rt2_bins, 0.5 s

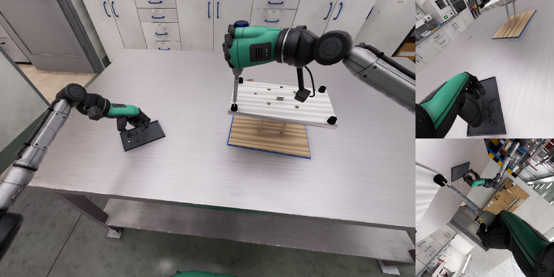R 622 9 310, 91 40 -11, -41 90 -16, 0, tips 35 64 103, 20 38 67, 6 37 67, -10 33 62, -22 32 59. L 557 305 32, -10 -15 -98, -76 65 -2, 4, tips 18 -33 106, 18 -61 108, 7 -43 74, -9 -40 66, -21 -39 59. Base. Head 7 39. Camera 159 10 490, 65 9 -75, 11 -99 -2

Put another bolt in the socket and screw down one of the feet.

0 128 128 124 128 128 128 255 128 128 128 128 128 128 128 128 128 128 128 128 128 128 128 128 128 128 128 128 128 245 128 128 128 128 128 128 128 128 128 128 128 128 128 128 128 128 128 128 128 128
